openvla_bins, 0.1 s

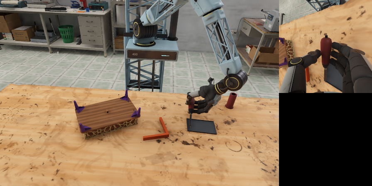R 296 62 1042, -48 44 76, 85 46 27, 29, tips 0 -26 175, 30 26 178, 0 27 178, -30 25 177. Camera 702, 2 -83 -56

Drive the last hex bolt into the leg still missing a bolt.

128 126 127 128 128 128 24 128 128 128 128 128 128 128 128 128 128 128 128
